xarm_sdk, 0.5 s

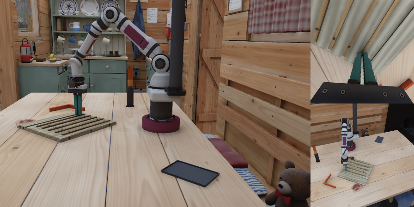R 384 -153 794, 0 0 -100, 96 -27 0, 5. Camera 188 1221 1149, -13 -97 -22, -99 12 2
arm.set_servo_cartesian([384.0, -153.3, 794.1, 180.0, 0.0, 74.6])
arm.set_gripper_position(56)

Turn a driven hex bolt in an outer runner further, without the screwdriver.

arm.set_servo_cartesian([384.0, -153.3, 785.1, 180.0, 0.0, 76.2])
arm.set_gripper_position(0)
